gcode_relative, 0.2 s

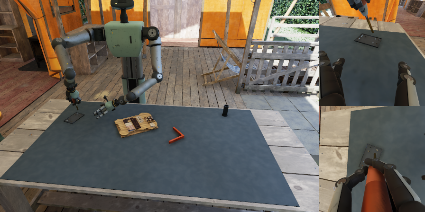R 460 -367 179, -37 -23 -90, -13 97 -19, 26, tips 0 -15 144, 23 -7 144, 0 29 148, -23 -2 145. L 413 -195 86, 0 -91 -42, -100 0 0, 126, tips 0 76 145, 23 -102 130, 0 -74 147, -23 -102 129. Base. Camera 1807 431 987, -85 -7 -52, -8 100 0

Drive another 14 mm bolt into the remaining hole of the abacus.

T1 G91 G1 X0.0 Y0.0 Z0.0 A0.0 B0.0 C0.0 S11.2
M100 (base) 0.3 -10.0 0.0
